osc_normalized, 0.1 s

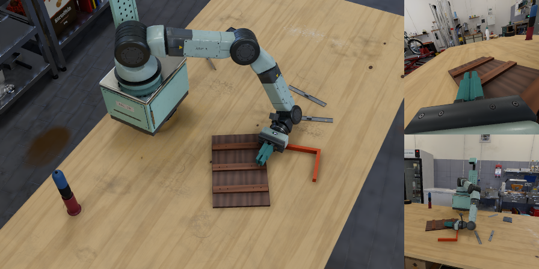R 474 -28 40, -2 -100 -7, -100 2 0, 5. Camera 917 -1001 1465, -37 53 -77, 86 51 -6

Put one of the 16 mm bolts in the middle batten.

[0.000, -0.002, 0.010, 0.000, 0.000, 0.000, 0.94]
